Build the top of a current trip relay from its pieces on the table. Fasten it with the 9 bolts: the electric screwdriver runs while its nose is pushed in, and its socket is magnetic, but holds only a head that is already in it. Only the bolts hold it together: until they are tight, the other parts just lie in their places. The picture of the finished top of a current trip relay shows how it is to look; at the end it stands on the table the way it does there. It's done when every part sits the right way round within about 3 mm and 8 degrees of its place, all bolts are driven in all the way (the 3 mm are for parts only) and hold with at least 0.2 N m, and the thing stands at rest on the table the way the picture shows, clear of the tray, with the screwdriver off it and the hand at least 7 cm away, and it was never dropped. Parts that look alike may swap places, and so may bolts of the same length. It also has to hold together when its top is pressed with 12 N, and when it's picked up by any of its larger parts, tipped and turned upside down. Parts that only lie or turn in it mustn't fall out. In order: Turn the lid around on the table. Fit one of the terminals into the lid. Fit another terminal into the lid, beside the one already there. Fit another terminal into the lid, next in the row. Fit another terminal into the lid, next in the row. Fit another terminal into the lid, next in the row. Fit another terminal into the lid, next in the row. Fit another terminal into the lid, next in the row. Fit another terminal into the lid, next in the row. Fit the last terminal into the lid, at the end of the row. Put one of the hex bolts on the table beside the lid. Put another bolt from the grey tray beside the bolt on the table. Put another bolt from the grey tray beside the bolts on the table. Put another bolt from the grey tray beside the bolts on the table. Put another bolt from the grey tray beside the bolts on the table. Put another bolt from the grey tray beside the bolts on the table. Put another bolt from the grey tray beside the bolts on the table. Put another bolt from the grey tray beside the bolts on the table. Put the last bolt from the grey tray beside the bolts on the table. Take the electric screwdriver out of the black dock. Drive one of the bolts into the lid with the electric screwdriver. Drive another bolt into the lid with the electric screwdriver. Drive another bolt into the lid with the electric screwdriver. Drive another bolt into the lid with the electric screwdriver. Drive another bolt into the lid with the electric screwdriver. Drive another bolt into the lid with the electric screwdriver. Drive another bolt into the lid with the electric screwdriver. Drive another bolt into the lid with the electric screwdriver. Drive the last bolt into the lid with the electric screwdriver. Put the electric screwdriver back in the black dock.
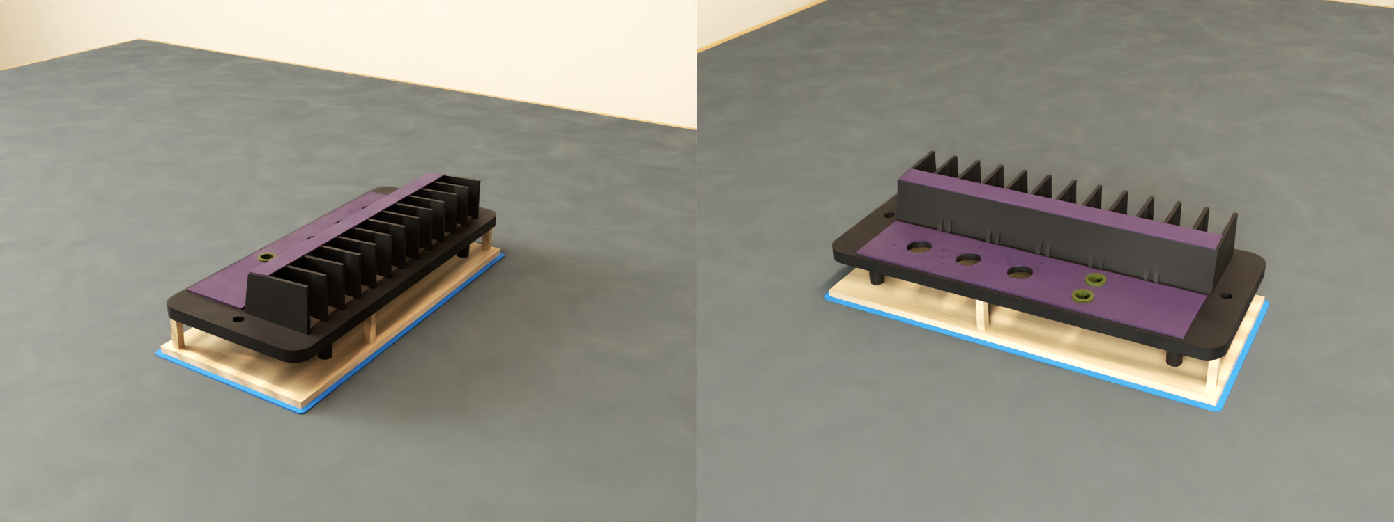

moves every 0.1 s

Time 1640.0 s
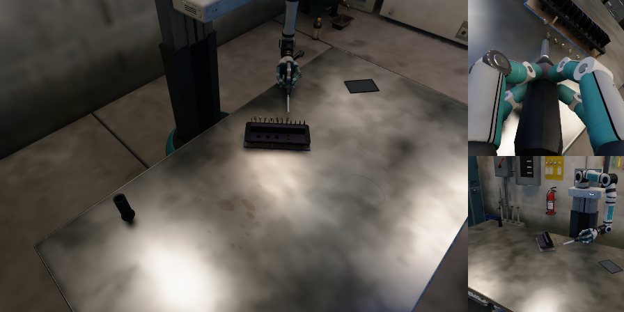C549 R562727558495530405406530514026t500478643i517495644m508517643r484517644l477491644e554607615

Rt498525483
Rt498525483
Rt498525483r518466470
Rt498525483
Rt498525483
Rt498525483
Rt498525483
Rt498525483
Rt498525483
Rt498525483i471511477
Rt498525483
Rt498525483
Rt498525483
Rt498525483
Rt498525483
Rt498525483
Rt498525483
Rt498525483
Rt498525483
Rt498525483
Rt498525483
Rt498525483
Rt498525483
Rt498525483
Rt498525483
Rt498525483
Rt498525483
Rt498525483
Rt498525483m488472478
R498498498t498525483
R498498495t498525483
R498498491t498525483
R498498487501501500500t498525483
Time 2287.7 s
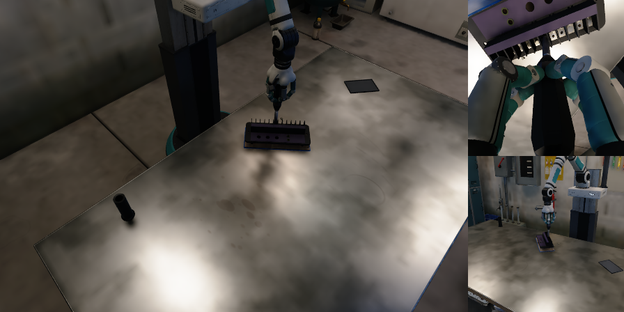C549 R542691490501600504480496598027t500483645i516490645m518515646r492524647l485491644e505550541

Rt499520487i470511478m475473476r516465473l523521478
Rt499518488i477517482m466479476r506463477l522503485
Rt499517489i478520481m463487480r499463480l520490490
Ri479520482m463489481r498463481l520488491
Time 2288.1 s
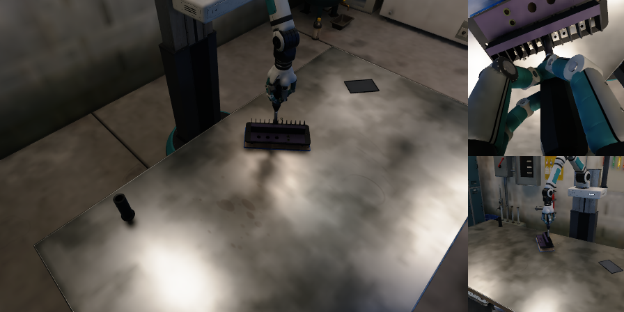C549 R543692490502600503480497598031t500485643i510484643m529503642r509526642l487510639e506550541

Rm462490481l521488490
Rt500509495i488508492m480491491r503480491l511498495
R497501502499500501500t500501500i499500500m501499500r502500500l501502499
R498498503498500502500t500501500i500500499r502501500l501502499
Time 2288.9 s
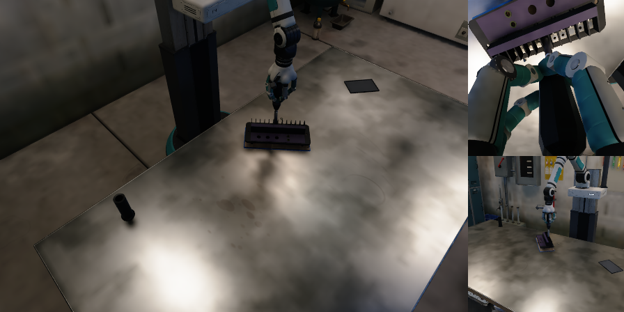C549 R543691491500600500480500598036t500483644i513482644m530504643r507529643l484509641e506548543

Rt500492500i508501500m499510501r491505500l491494502
Rt500487502i515504502m497519502r478503502l484485504
Rt500486503i516503503m495520504r480504504l480483505
Rt500490502i513505502m496513502r483499503l488486504
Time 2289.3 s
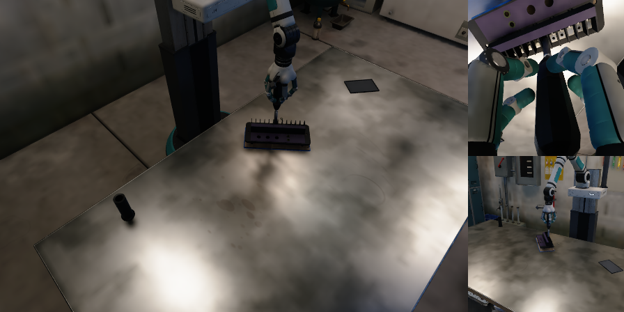C549 R542691491500600500480500598044t500473645i522484645m528516644r494531644l474500643e506548543

Ri508504501m495508502r490498502l495493502
Rt500497500m496504501r494497501
hold
Rm498501500r498499500
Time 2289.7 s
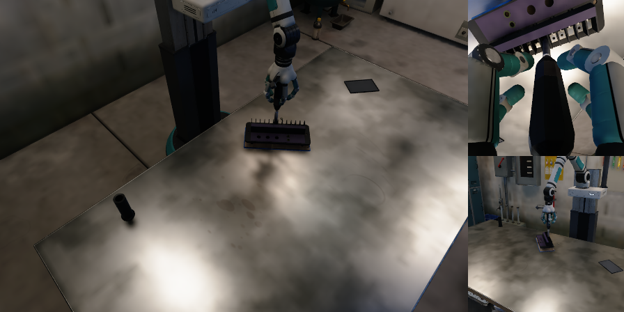C549 R542691491500600500480500598054t500465646i532489646m522528647r481529647l466490646e506548543

Ri501500500l501499500
hold
hold
hold
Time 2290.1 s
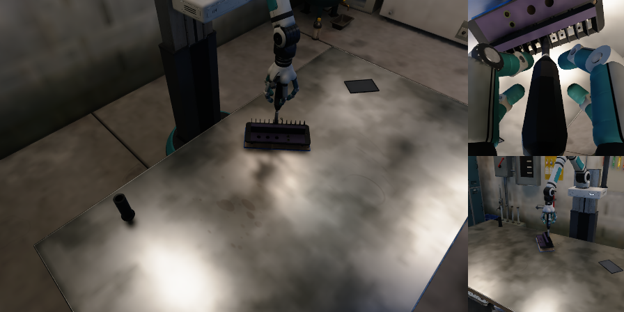C549 R542691491500600500480500598054t500465646i533489646m521528647r479528646l467489646e506548543

Rt500502500i498501500m498498500r501498500l502501500
R499501500t500506500i494502500m496495500r503495500l505502500
Rt500509500i491503500m494492500r505492500l508503500
Rt500511500i489504500m493491500r507491500l510503500
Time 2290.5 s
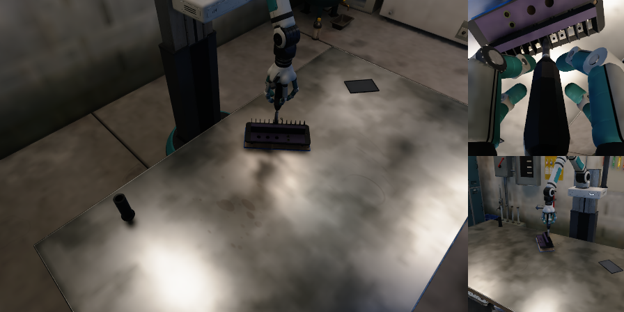C549 R543691491500600500480500598045t500470646i529490647m518524647r482525647l471490646e506548542

Rt500511500i489504500m493490500r507490500l511504500
R499497500t500504500i495502500m496495500r503496500l509503500
R499496500t500502500m500501499r501499500l499500500
R499495500t500509495i485504492m490487491r509488492l514504492
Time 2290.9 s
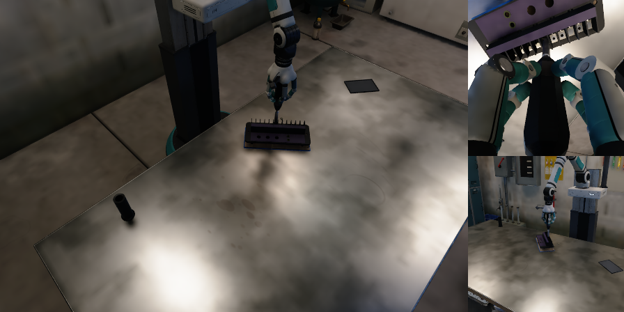C549 R542691490500600500480500598031t500477647i523493648m514519648r486519648l477492648e506548542

R499494501t500521488i470509480m481474479r518475480l528509480
R498493500t500529480i461512467m475466467r525466467l539513468
R498492500t500529479i461513466m475467466r525467466l539514467
R499493500t500529479i461512466m474467466
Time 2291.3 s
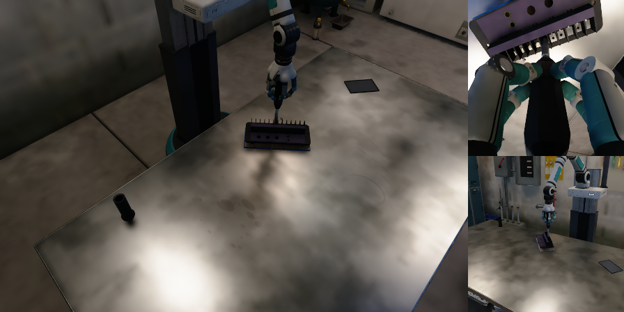C549 R542689490500600500480500598026t500479645i520494646m514516646r487517646l479492645e505547543

Rr524466467
Rl538513469
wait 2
Rm473468466
hold
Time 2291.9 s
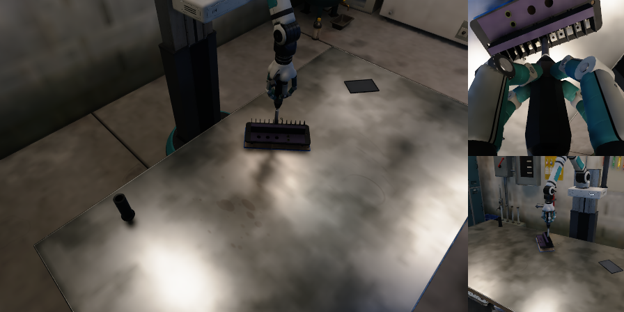C549 R542688490500600500480500598026t500480645i520494646m514516646r488518646l479493645e505547543

Rt500528480m472468466r524466466
hold
hold
Rl538514469
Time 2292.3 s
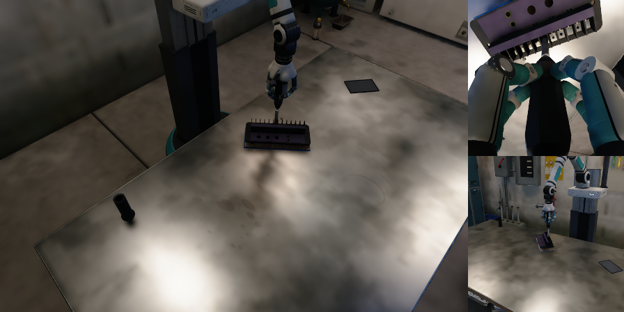C549 R542688490500600500480500598026t500480645i520494646m514517646r487518646l479493645e505547543

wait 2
R499497502
R500496503
R501494508499499500500l537515469
R502494513498497501500
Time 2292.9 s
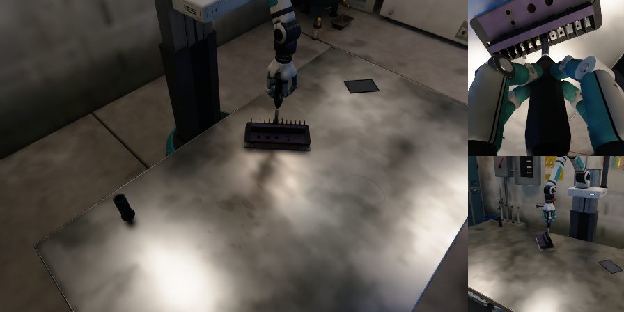C549 R543687492500600499480501598026t500480645i520494646m514517646r487518646l479493645e505545545

R505496520494493504500
R508499526489488506500t500528481i461511467m472468466
R509501530486484508500
R509501531486484508500r524465466
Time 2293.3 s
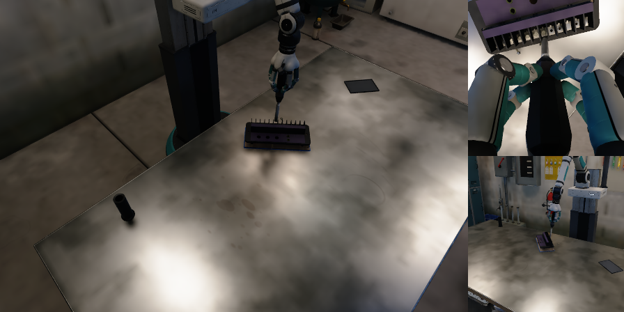C549 R545687501493599485464512592026t500480645i520494646m514517646r487518646l479493645e509542553

R509504530486484508500
R510507529486485507500
R511508529487485507500
R512511532486484508500
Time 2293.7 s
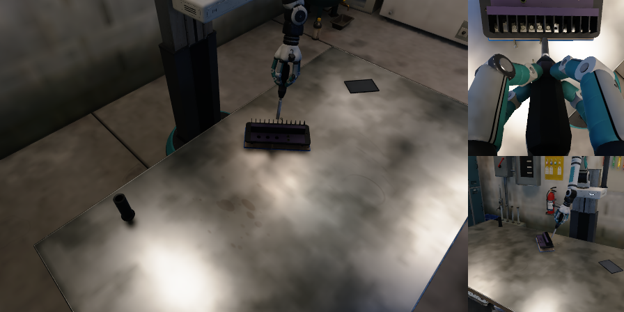C549 R549690512489593465445523580026t500480645i520494646m513517646r487518646l479493645e517542563

R514515535484482509500m472468466
R516519538482480510500
R516522540480478510500
R513526540480477510500
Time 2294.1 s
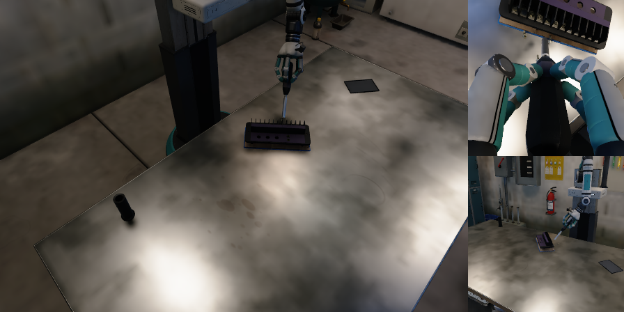C549 R556698528491577437419531550026t500480645i520494645m513517646r487518646l479493645e534552576

R509528536480478510500r525466465
R505527529482480510500l537516469
R502526521485483508500i461510467m472469466
R500522512490488505500
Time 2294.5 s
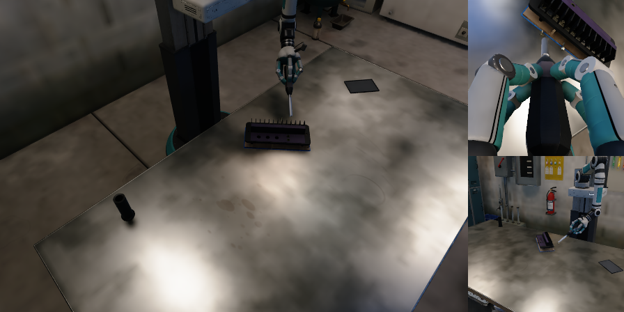C549 R560710541504557418405528515026t500480645i520494645m513517646r487518646l479493645e549572592

R499517503495494503500
R499511497498497501500
R498505496
R498501497500500500500
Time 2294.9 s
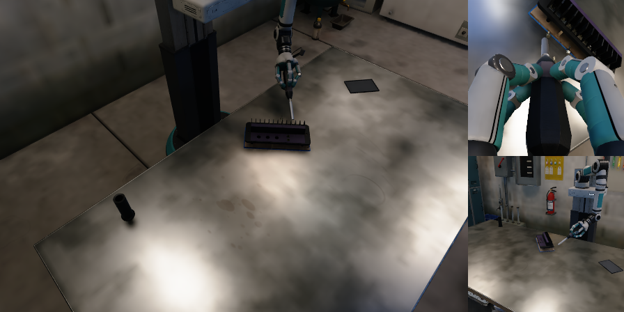C549 R560715541508553416404526508026t500480645i520494645m513517646r487518646l479493645e552580594

hold
hold
Rt500527481m471469466
Rl537517469
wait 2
Rr526466465
hold
